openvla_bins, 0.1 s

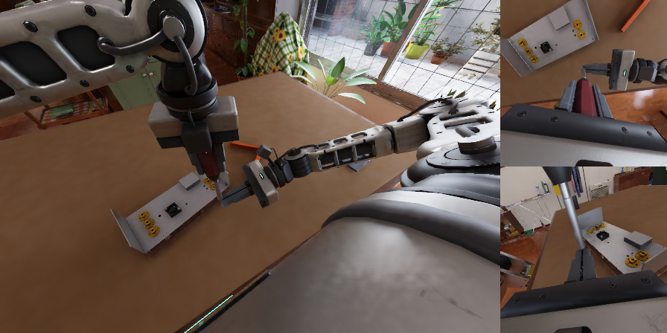R -62 85 418, -89 44 -7, -39 -70 60, 2. L -73 -1 313, 1 64 76, 99 -13 9, 28. Base. Head -33 50. Camera 467, 0 -64 -77

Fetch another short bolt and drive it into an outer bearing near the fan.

128 128 128 128 128 128 1 128 128 128 128 128 128 0 128 128 128 128 128
